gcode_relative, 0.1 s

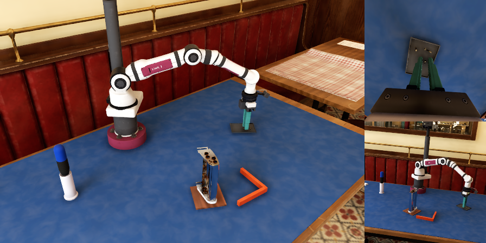R 533 120 24, -1 0 -100, 26 -97 0, 14. Camera 354 -1134 804, -8 85 -52, 100 9 0

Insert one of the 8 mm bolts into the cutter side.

G91 G1 X-0.1 Y0.1 Z-2.1
